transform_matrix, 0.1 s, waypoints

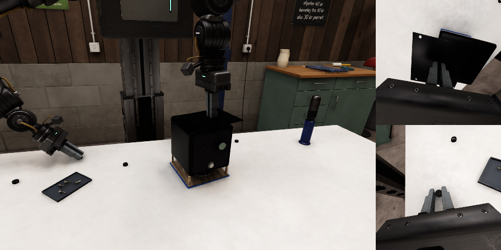R 215 -321 16, 14 69 -70, 98 -20 0, 17. L 506 66 233, 5 5 -100, -100 -3 -5, 7. Base. Camera 1010 -241 447, -83 38 -40, 41 91 2
right matrix: 0.143 0.979 0.144 0.215 0.690 -0.203 0.695 -0.321 0.710 0.000 -0.705 0.016; gripper: 0.017
left matrix: 0.028 -0.998 0.052 0.506 -0.999 -0.026 0.046 0.066 -0.045 -0.053 -0.998 0.233; gripper: 0.007
base: 0.000 0.000 0.000

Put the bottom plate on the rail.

right matrix: 0.141 0.979 0.147 0.215 0.691 -0.204 0.693 -0.321 0.709 0.004 -0.705 0.017; gripper: 0.000
left matrix: 0.045 -0.998 0.050 0.491 -0.998 -0.043 0.047 0.066 -0.044 -0.052 -0.998 0.231; gripper: 0.000
base: 0.000 0.000 0.001
